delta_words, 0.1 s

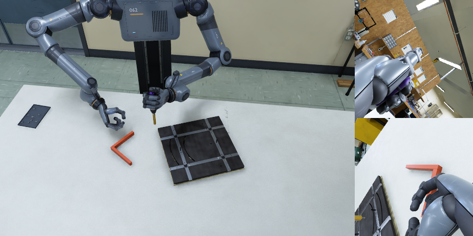R -241 1006 932, 98 16 -7, -15 55 -82, 2, tips 17 33 108, 25 60 109, 6 44 75, -13 41 66. L -156 801 886, -96 -26 -8, -14 22 97, 0, tips 69 -94 79, 25 -47 84, 6 -36 73, -13 -37 73. Base. Camera 1087, 0 73 69, 100 0 0

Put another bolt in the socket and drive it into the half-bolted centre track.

R left 24 down 2 away 4 tipnear 1 ccw 13 tipleft 6 open 1t500499500i500500500m500500500r500500499 L right 23 down 1 near 10 ccw 1t498499500i500501497m500498497r500499497 B500500500
